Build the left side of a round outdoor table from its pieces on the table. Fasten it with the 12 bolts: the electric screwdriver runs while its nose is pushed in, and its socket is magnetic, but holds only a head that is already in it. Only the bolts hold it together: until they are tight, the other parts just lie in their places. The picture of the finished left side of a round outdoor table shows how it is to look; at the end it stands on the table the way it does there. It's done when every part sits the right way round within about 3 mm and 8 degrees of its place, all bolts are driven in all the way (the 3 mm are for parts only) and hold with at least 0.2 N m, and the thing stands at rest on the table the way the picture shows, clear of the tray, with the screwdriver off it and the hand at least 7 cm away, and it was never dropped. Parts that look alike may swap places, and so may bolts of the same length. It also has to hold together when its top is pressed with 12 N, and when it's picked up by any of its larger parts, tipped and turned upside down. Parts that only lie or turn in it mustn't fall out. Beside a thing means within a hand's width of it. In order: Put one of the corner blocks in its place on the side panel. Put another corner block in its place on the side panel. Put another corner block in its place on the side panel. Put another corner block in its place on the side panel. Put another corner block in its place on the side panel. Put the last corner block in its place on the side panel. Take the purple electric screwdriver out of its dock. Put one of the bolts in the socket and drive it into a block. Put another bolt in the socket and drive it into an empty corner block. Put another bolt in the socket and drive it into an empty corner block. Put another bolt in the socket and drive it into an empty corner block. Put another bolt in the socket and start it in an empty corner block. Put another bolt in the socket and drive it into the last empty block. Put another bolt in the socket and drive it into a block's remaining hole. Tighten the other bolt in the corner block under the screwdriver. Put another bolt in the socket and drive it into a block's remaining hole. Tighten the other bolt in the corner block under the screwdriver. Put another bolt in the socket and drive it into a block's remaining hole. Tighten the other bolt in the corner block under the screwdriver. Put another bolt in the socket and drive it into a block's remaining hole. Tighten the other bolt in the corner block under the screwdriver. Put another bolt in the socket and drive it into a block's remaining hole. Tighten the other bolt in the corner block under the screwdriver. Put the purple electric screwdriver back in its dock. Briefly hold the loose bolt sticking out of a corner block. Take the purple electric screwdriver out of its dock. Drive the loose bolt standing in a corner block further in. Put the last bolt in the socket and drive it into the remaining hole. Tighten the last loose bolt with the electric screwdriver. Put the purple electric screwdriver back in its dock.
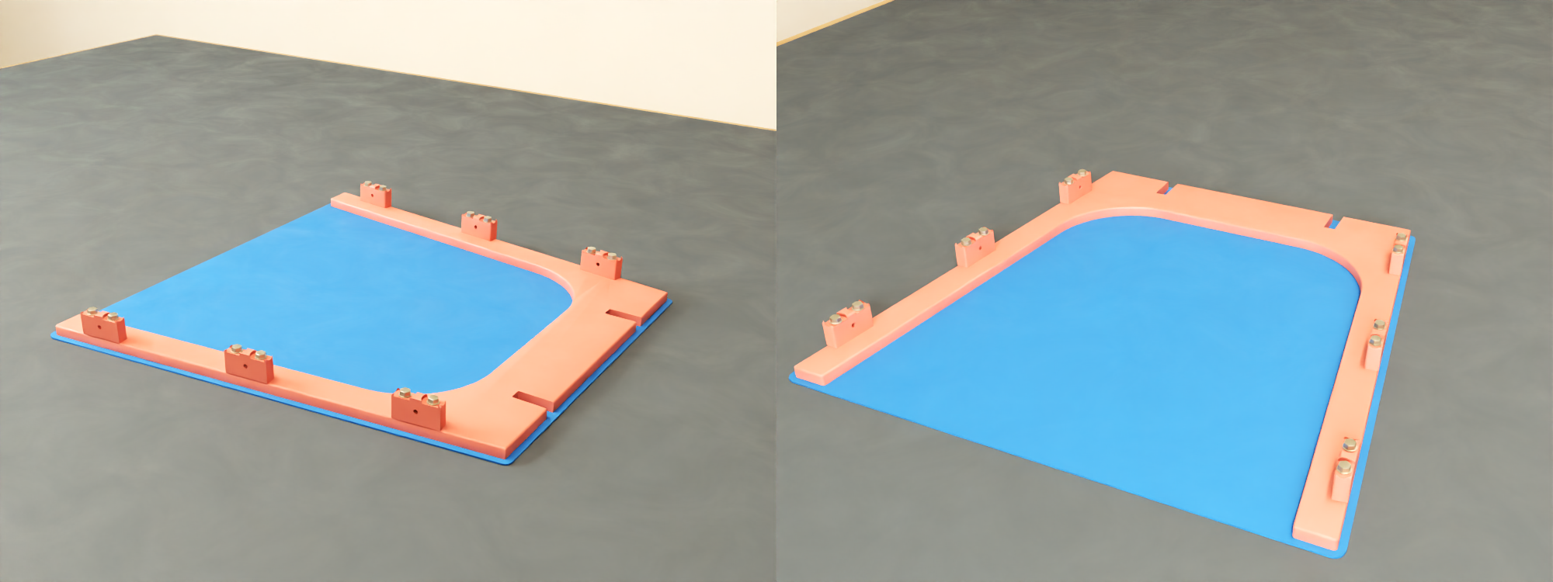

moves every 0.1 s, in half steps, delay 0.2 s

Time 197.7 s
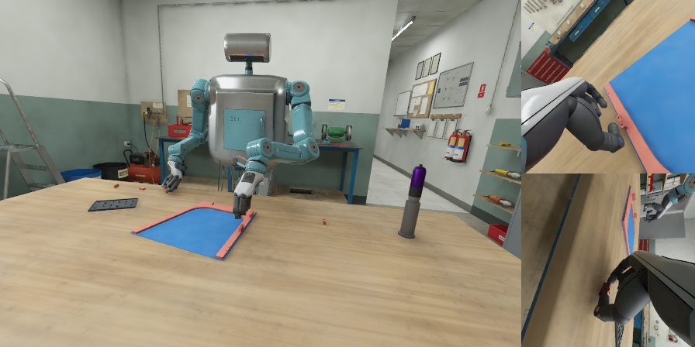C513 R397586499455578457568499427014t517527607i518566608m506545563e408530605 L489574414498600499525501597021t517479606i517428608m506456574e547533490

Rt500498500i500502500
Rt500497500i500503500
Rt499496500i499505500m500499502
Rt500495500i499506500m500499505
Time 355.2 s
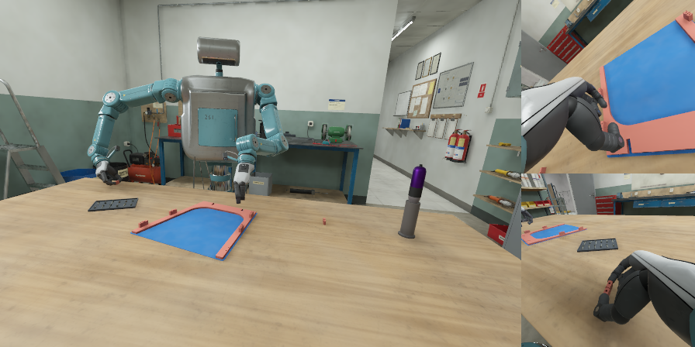C513 R340582509570571498498499400014t517527607i517566608m507545563e310488568 L484574444498600498499501600021t517479606i517428608m506456574e520533533

R583480465500512500500
R588486461497514499500
R589492458498514501500
R593496454500514500500
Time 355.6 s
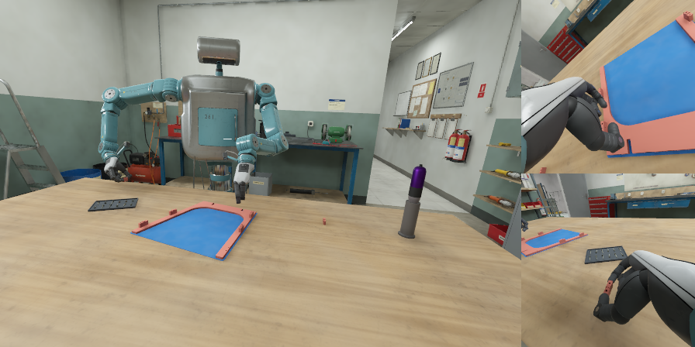C513 R357577501570571492490499401014t517527607i517566608m507545563e310489571 L484574444498600498499501600021t517479606i517428608m506456574e520532533

R596500455500514500500
R597500457500516500500
R597500457498516501500i501494498
R596502455498514501500
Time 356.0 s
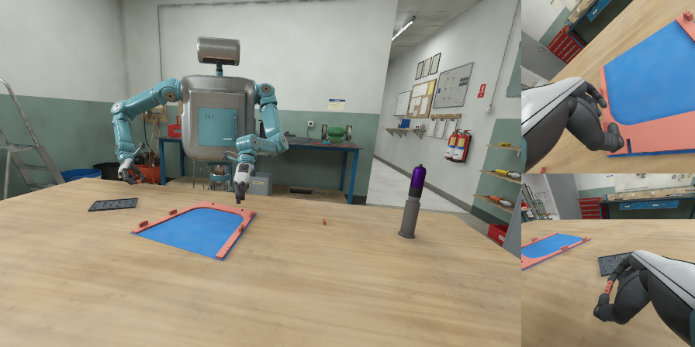C513 R377577491569571484479499402014t517527606i517566608m507545563e318508578 L484574444498600499499501600021t517479606i517428608m506456574e520532533

R594502456500514500500
R594500456500514500500
R596500455500516500500
R595500458500516500500e620578484
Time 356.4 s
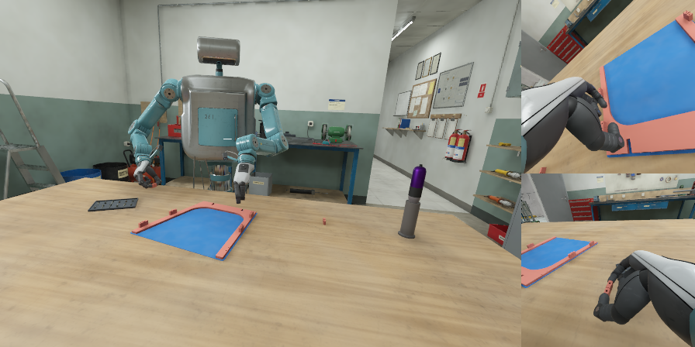C513 R397577482567571477469498405014t517527607i518566608m507545563e339532579 L484574444498600499499501600021t517479606i517428608m506456574e520532533

R594500460498516501500
R593504459498514501500e618548476
R592506457500514500500e601532462
R583506461500512500500e573518457
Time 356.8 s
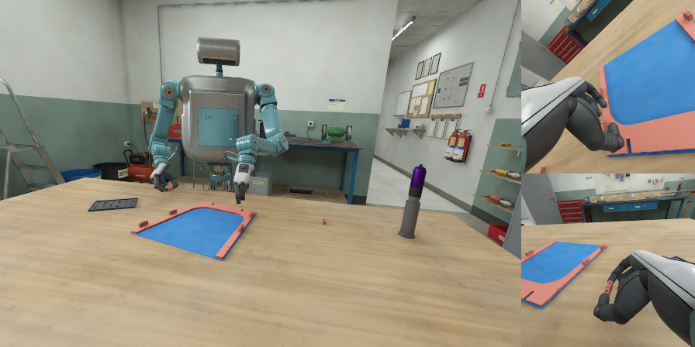C513 R418578472563571469458498409014t517527607i518566608m507545563e365546575 L484574444498600498499502600021t517479606i517428608m506456574e520533533

R569506469500510500500e552510459
R548506479500508500500e535504469
R529506487499506498500e521502482
R515502494
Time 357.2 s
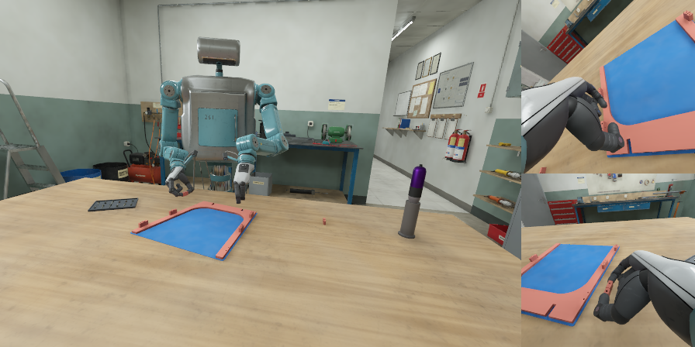C513 R433579465561571465451498413014t517527607i518566608m507545563e377549566 L484574444498600498499501600021t517479606i517428608m506456574e520533533

hold
hold
hold
hold
hold
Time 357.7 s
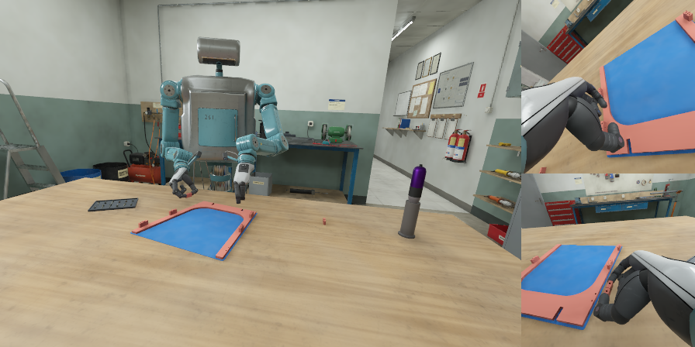C513 R434579464561570464450498413014t517527607i518566608m507545563e379549565 L484574444498600498499501600021t517479606i517428608m506456574e520533533

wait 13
Rt501505498
R502502499501500502500
R505504498e498500490
R511506495e495498483
R517510490e498498475
